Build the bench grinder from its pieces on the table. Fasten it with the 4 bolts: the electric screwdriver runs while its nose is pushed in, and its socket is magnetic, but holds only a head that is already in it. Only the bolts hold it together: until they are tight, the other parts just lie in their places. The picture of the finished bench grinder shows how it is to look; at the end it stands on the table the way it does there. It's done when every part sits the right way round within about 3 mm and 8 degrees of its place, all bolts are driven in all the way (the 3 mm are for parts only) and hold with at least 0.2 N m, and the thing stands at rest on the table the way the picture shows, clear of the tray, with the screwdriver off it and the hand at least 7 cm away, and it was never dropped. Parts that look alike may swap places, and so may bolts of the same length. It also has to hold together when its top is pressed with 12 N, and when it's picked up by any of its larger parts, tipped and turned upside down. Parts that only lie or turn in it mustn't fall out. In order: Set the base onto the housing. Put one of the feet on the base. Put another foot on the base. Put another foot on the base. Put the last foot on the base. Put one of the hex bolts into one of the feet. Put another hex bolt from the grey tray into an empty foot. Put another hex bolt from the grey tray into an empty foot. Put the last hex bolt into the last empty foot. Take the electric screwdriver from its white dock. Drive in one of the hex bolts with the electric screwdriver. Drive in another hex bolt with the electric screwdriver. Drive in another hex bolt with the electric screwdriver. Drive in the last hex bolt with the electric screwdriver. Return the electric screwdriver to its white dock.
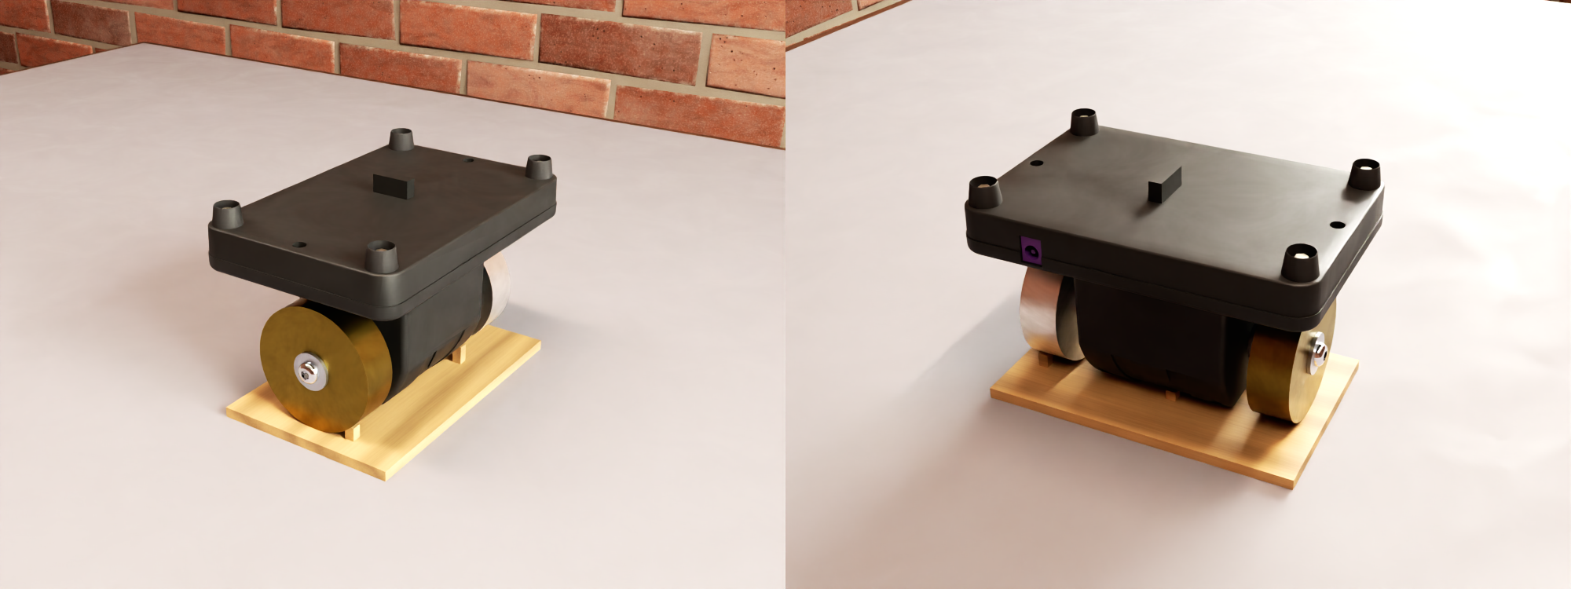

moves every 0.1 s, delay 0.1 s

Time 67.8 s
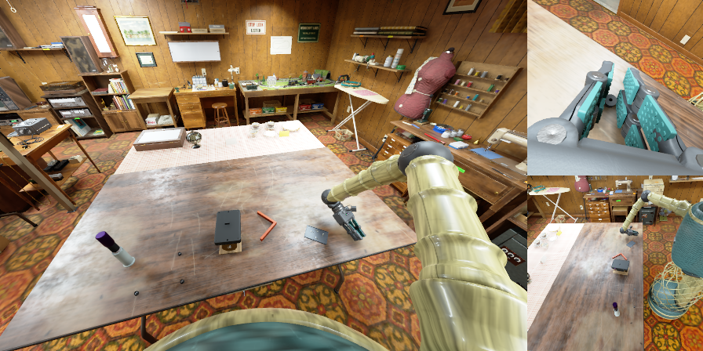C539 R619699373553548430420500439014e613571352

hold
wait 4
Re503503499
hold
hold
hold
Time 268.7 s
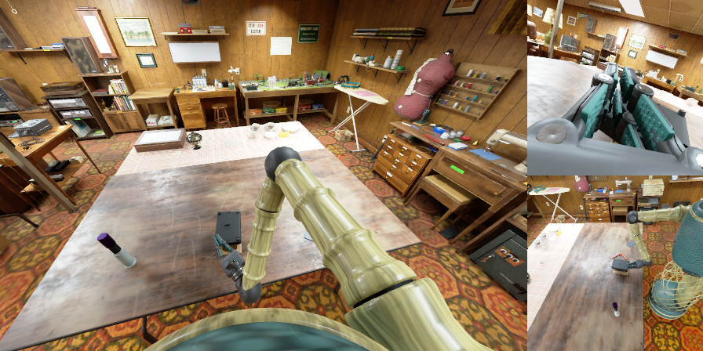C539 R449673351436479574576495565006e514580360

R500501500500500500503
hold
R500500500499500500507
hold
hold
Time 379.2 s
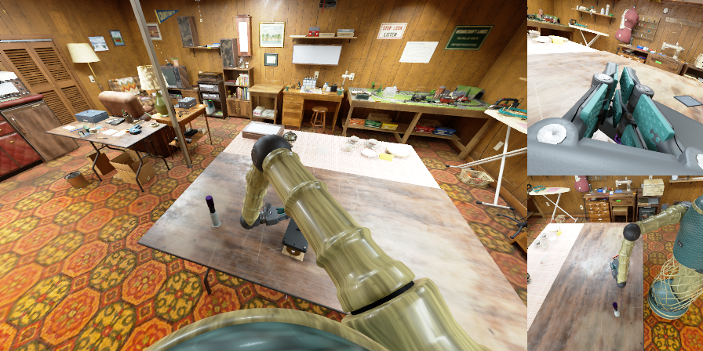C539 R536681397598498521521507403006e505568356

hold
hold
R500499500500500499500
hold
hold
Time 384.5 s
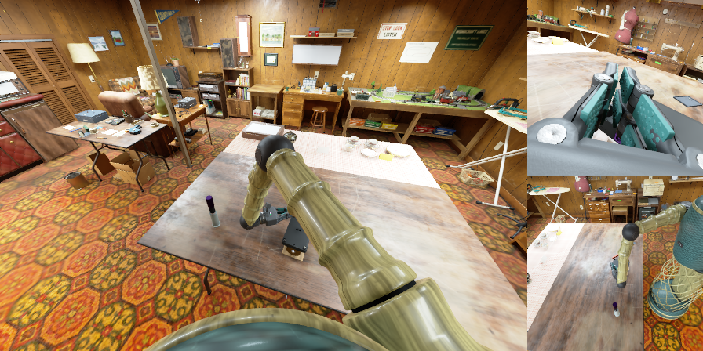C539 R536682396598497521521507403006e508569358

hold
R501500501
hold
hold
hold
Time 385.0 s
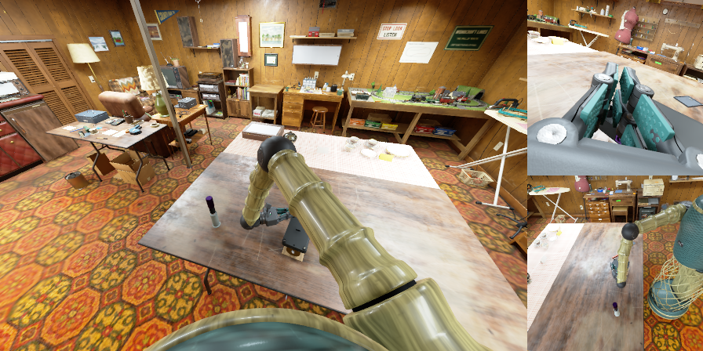C539 R536683397598497521521507403006e509570358

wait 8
R499500499
R499501499
R500502499
R500502500
R500503500
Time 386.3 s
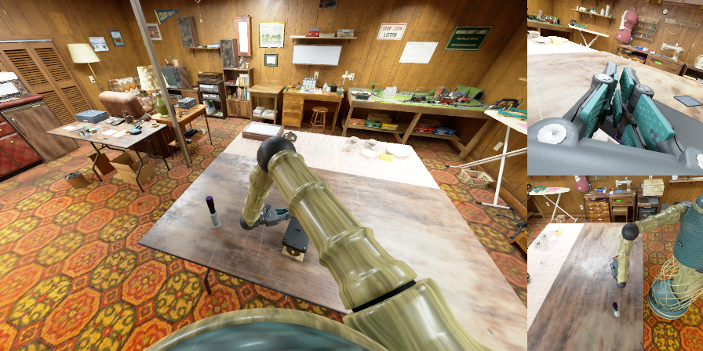C539 R536683396598497521521507403006e509571358

R500503500
R501502500
R500501500
hold
R500500500
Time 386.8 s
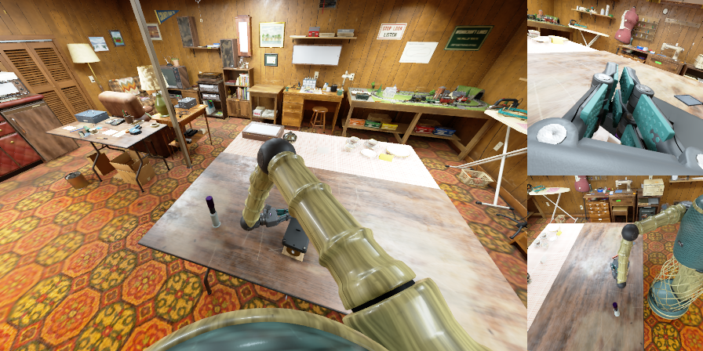C539 R536684396598497521521507403006e509572358

hold
hold
Re508501503
hold
hold
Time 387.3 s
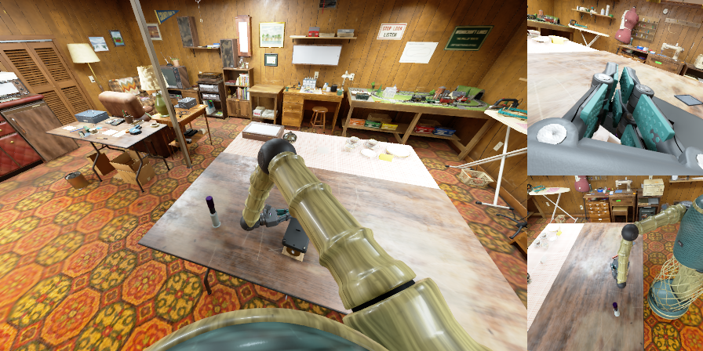C539 R536685397598497521521507403006e511573359

hold
hold
hold
hold
hold
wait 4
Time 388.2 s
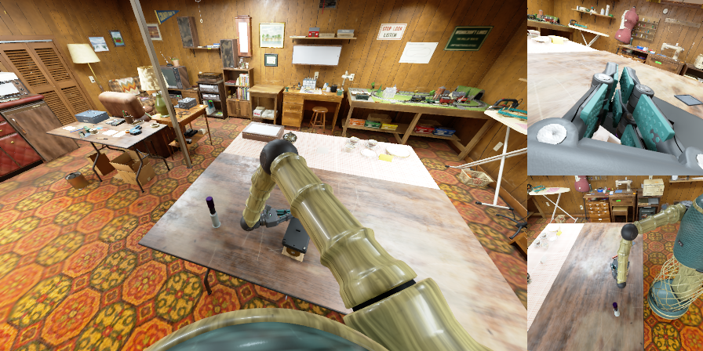C539 R536685397598497521521507403006e511573359

hold
R500500500500500500505
hold
R500500500500500500507
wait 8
Re508501503
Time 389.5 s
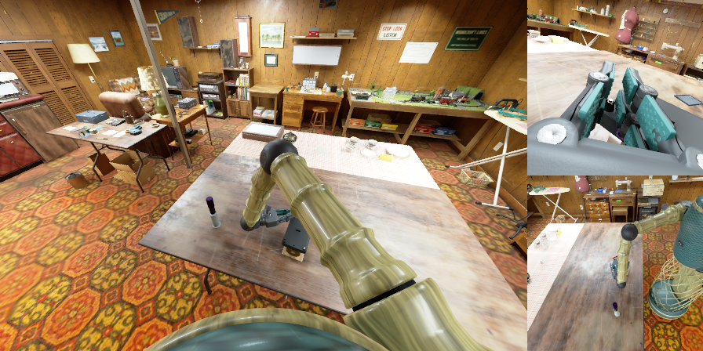C539 R536685397598497521521507403013e511574359

hold
hold
hold
hold
hold
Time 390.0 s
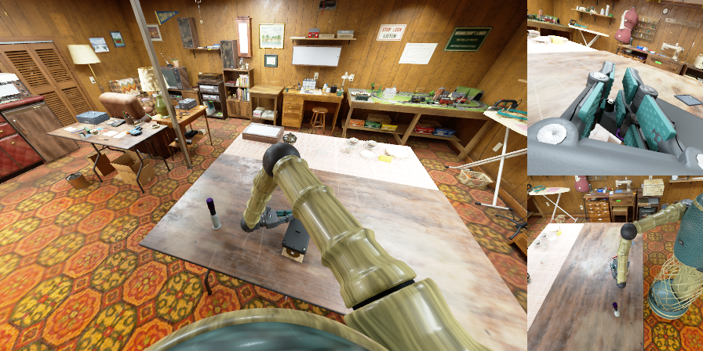C539 R537688397598497521521507403014e513577360

hold
hold
hold
hold
hold
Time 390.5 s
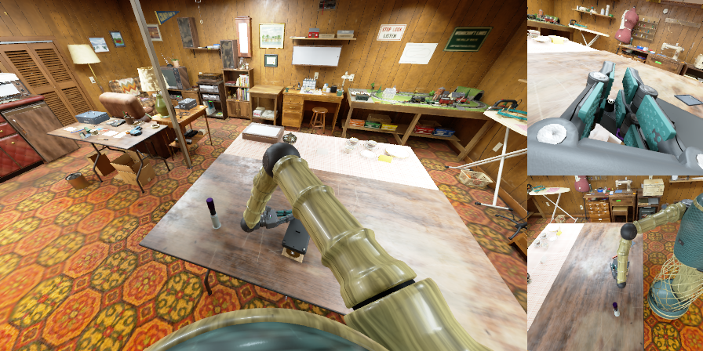C539 R536688397598497521521507403014e513576360

hold
hold
hold
hold
hold
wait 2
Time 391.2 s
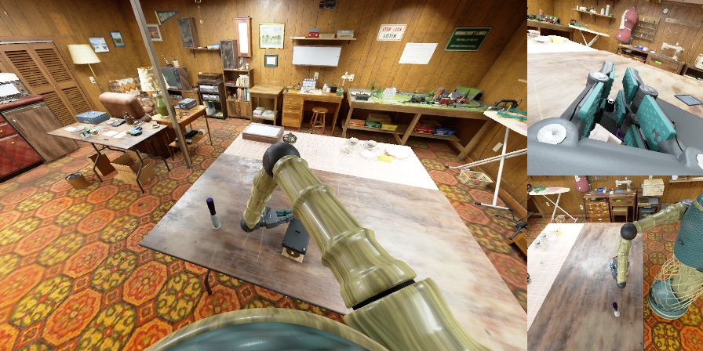C539 R536688397598497521521507403013e513576360

hold
hold
hold
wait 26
R499498499
R497494498
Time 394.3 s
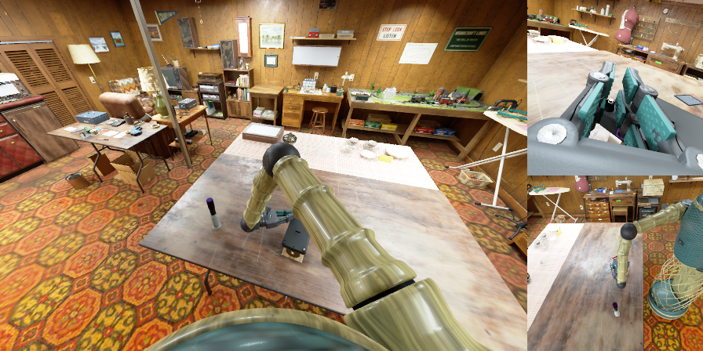C539 R536688397598497521521507403013e513576360

R496488498500500500503
R496477496500500501500
R500468492499499502496
R512464484499499504500
R524467478499499506500
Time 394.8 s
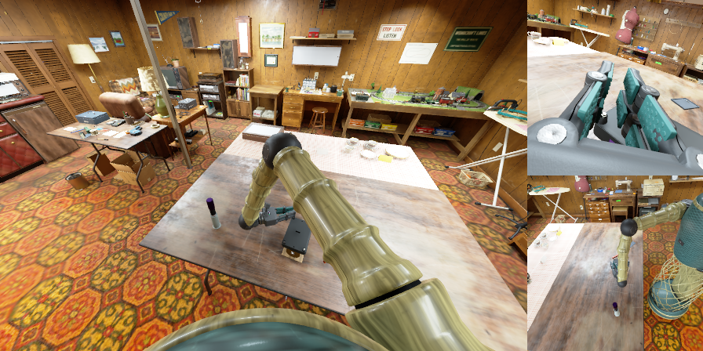C539 R536677394597500523523507403012e515560359

R535476475498498508500
R541485473496497510500
R542491473495497513500
R543495473495497515500
R545500473495496515500
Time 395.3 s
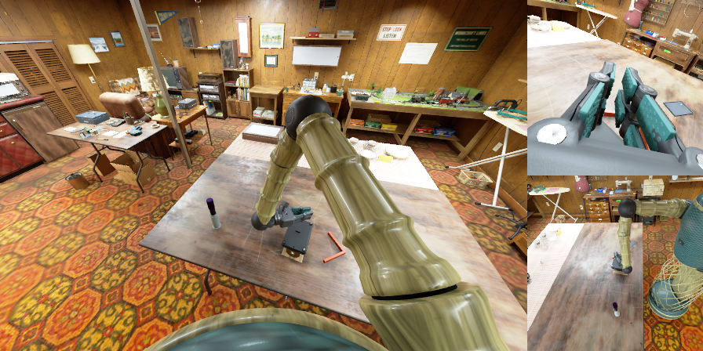C539 R556667380594520528527506404012e535537358

R546503472495496515500
R544506472494497515500
R543507472494497515500
R544508473494496515500
R544509473493496515500
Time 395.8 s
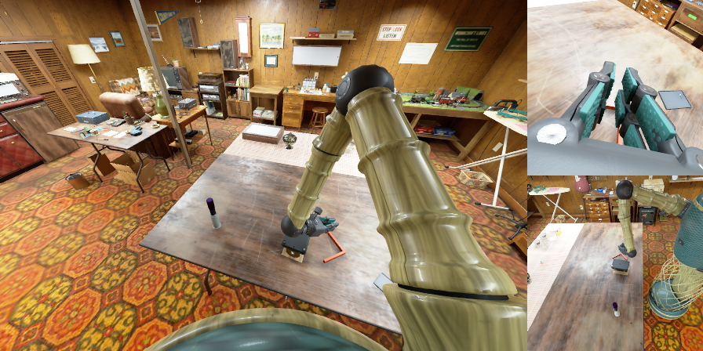C539 R578669366584545531533505406012e559526356

R544509473493496515500
R543510474494496514500
R542512473493496514500e571490472
R542514473493496514500
R542516473493497514500
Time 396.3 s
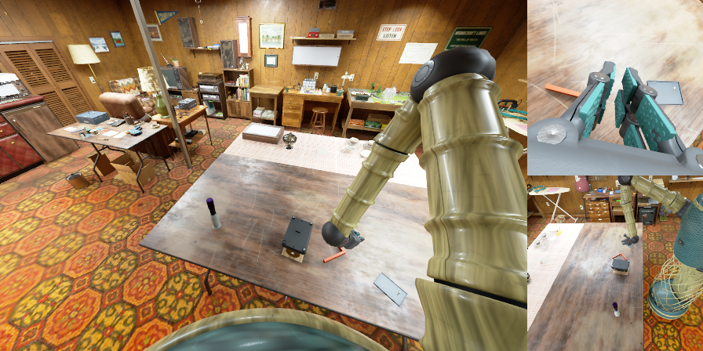C539 R602675351565570530539503408012e595519344

R541517473492497514500
R539518474492496514500
R538518474492496514500
R540519474492496514500
R541521476492497513500
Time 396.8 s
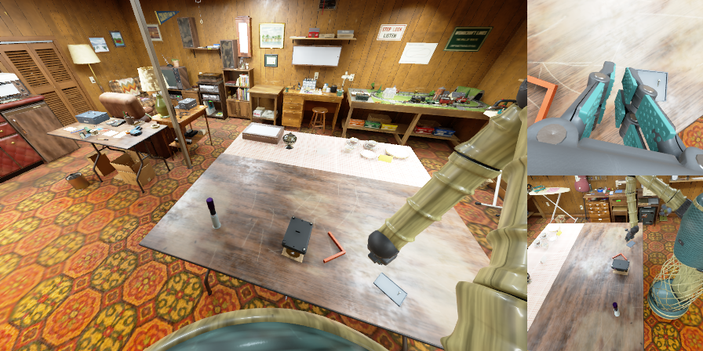C539 R624685337542588522545501411012e628517324

R540524478492497513500
R538526480493497511500
R535529480494498509500
R530532481495499507500
R524533486497499504500
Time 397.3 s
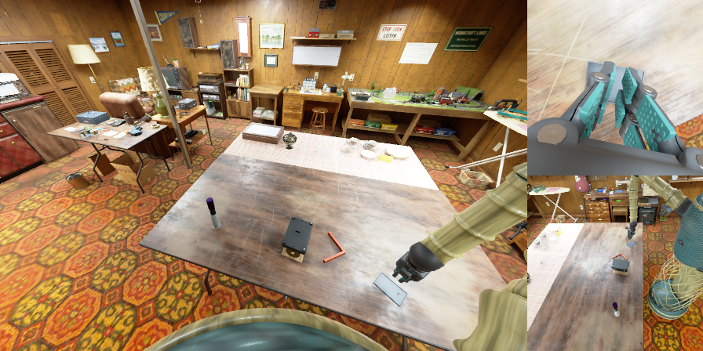C539 R645699324519597512550500414012e645523311

R517531490498499502500
R509523494
R503514497500500500500
R499505499
hold
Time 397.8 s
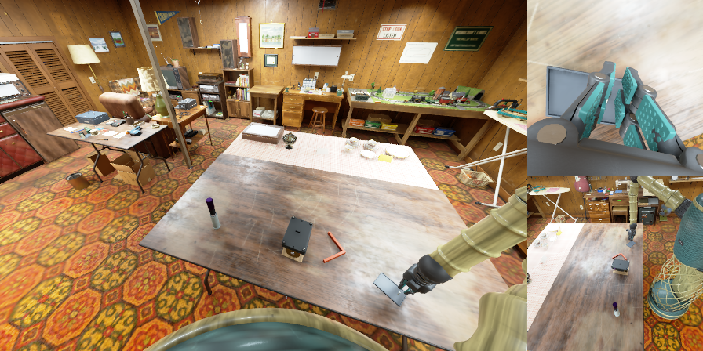C539 R653714319514599508551500414012e654537308

hold
hold
hold
hold
hold
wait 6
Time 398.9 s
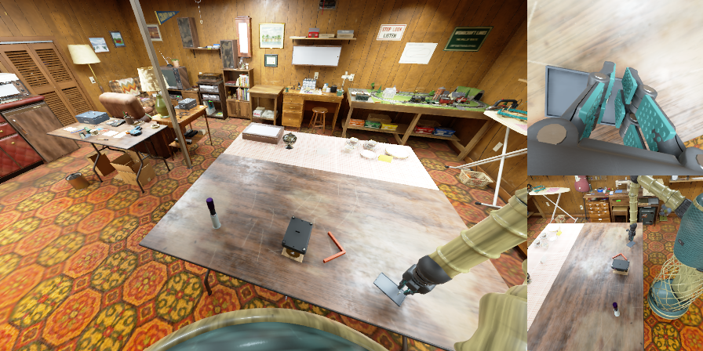C539 R653714319515599509551500414012e654537308

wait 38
R499501500
R499503500500499500500
R499504500
R500505501500499500500
R500505501500498500500
R499505500
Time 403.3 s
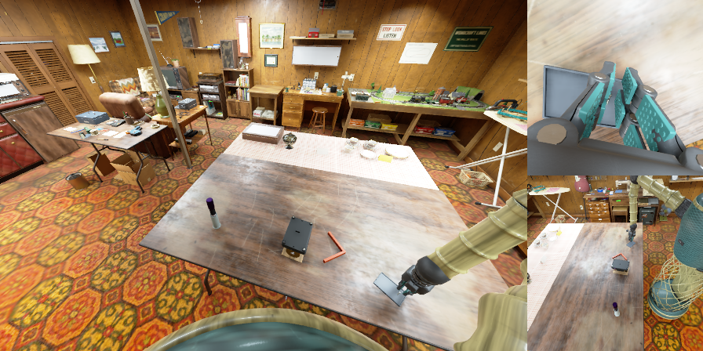C539 R653716320514599509553500415012e654540309

R498504500
R499504500
R500504500
R500503499
R499503499
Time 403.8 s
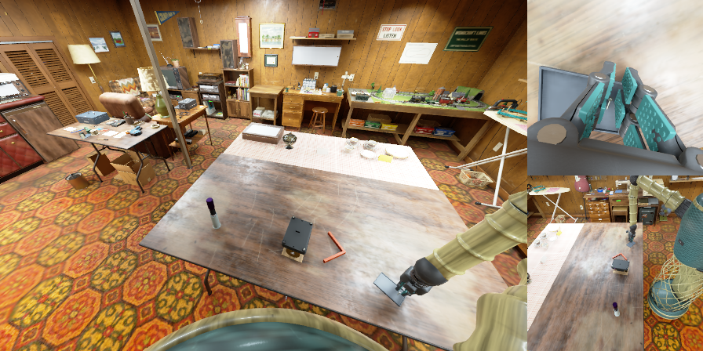C539 R653719320514599509554500416012e655542309

R499503500
R499499500
hold
R500500500
hold
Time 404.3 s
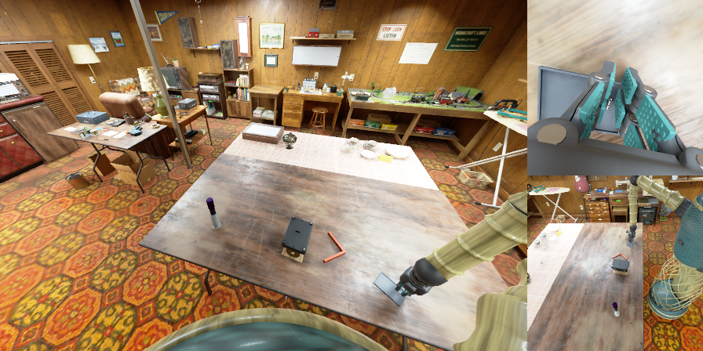C539 R653719320514599509554500416012e655542309

hold
hold
hold
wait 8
R499499500500500500494
R499499500500500500494
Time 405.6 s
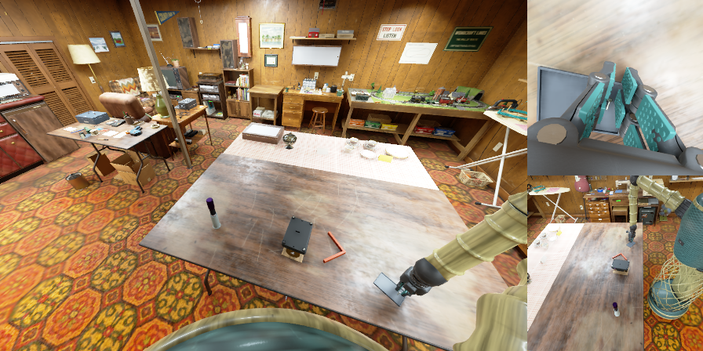C539 R653719320514599509554500416011e655542309

R500500500500500500489
R500500499
hold
hold
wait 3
Re497500504
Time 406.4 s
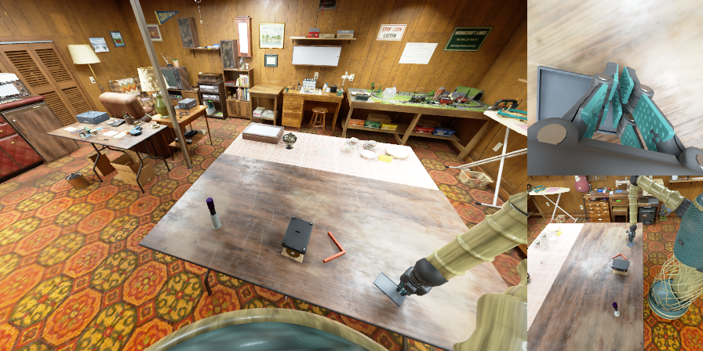C539 R653719320514599509554500416006e655542309

hold
hold
hold
hold
hold
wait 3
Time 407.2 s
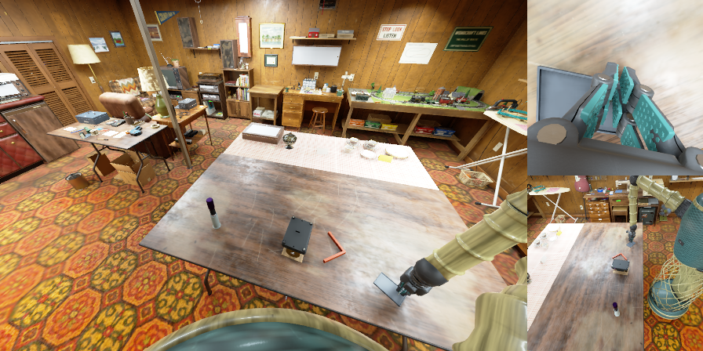C539 R653719320514599509554500416006e655542310

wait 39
R499497500
R500492500
R499483500
R497472500
R492462502501502498500
R486456505501503497500
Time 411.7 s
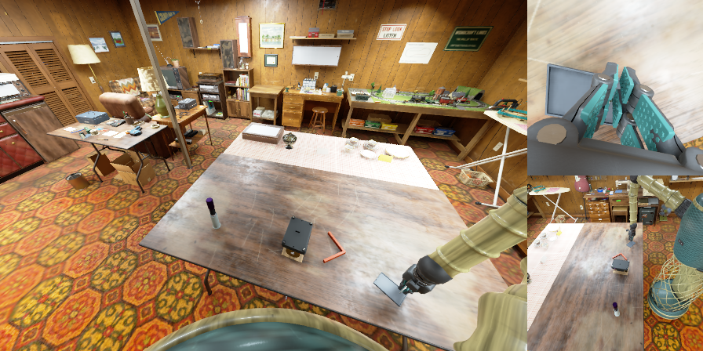C539 R652709320514599509553500415006e650530309

R479456507501504496500
R473459509502506495500
R467464510503508494500
R462466512504509492500e464473516
R459470514504509491500
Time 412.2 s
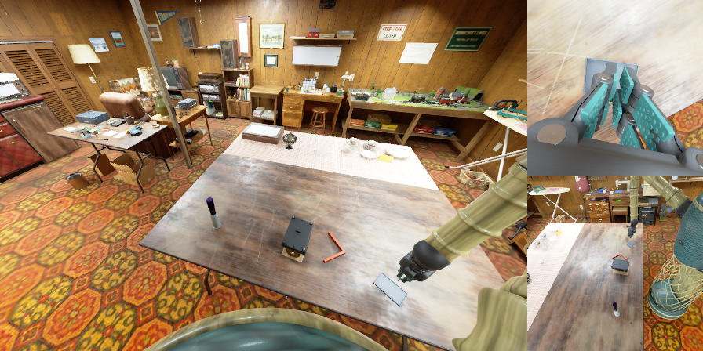C539 R639687325525596512543500410006e633511314

R457476515503510491500
R455480515503510491500
R454482515503509492500
R454483515502510492500
R455484516502510491500e429493530
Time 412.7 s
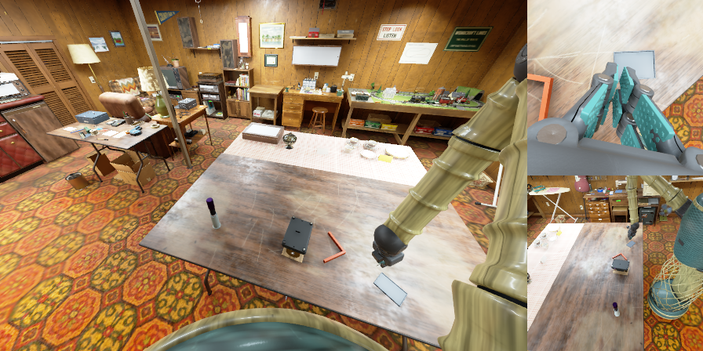C539 R615675333543590511526500403006e603503331

R454487516502510490500
R453489515501510491500
R453491514501510491500e429500516
R452492514501510491500
R453495514500510491500
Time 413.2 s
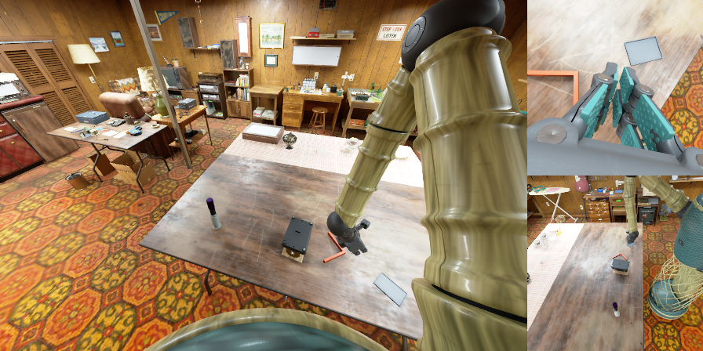C539 R593669340558581505509500400006e571502341

R452497515500510491500
R452498516500510491500
R453500516499510491500
R453501516499510491500
R453503515498510491500
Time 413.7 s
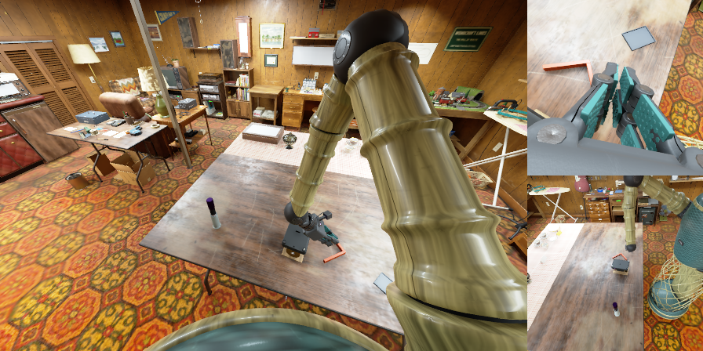C539 R564667349573568491488500401006e541511347

R453504515498509491500
R453506515498509492500
R454509515499508493500
R456512515499506494500
R461517514499504496500e472532507
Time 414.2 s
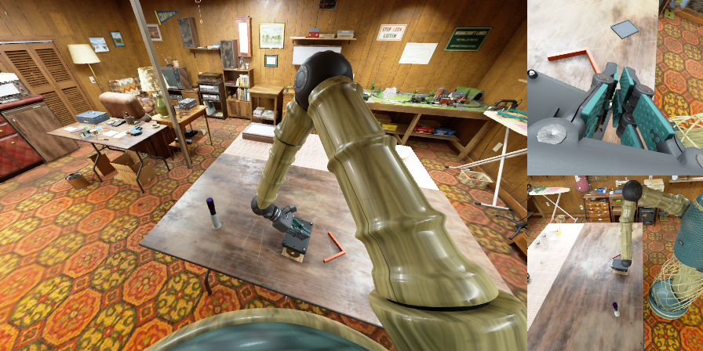C539 R537670358579556476472500404006e525526352

R470521511499503497500e481532508
R482521506e498529511
R494517502e510522510
R502511500
hold
